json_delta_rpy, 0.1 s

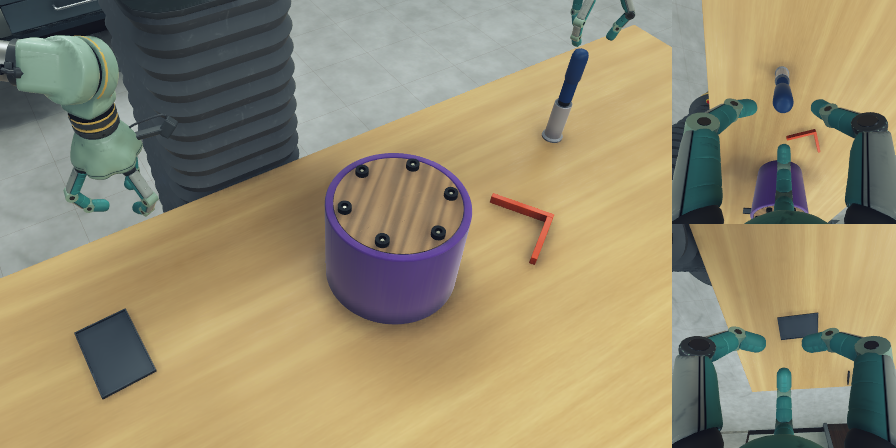R 428 -286 288, 0 -1 -100, 82 -58 0, 44, tips 0 -30 133, 26 15 133, -26 15 132. L 443 670 283, 2 0 -100, 71 70 2, 70, tips 0 43 147, 37 -21 147, -37 -22 147. Base. Camera 1130 -340 973, -56 34 -76, 51 86 0

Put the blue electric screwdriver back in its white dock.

{"left": {"grip": 0.50}}
